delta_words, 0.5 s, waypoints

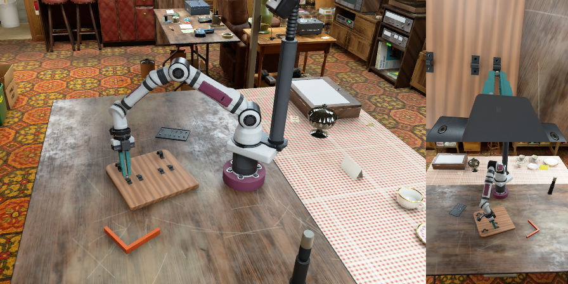R -306 881 1190, 9 96 -28, -86 -7 -51, 8. Camera 932, 2 52 85, 100 -3 0

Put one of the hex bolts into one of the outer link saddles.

R left 2 down 8 close 8
